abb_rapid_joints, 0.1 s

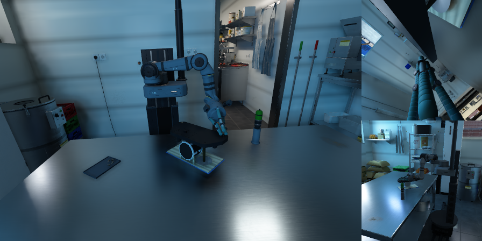R joints 7 -86 75 97 -124 89 -125, 570 326 154, 97 -1 -24, -24 0 -97, 12. Torso joints 792. Base. Camera 1293 115 512, -93 2 -37, 4 100 -5
MoveAbsJ [7.1,-86.3,75.0,96.6,-124.3,89.1,-124.7], vmax, fine, tool0;
g_MoveTo 11.6;
Set_torso [792.0];
Set_base [0.0,0.0,0.0];

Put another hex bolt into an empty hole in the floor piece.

MoveAbsJ [7.0,-86.1,75.5,96.3,-124.4,89.1,-124.5], vmax, fine, tool0;
g_MoveTo 6.7;
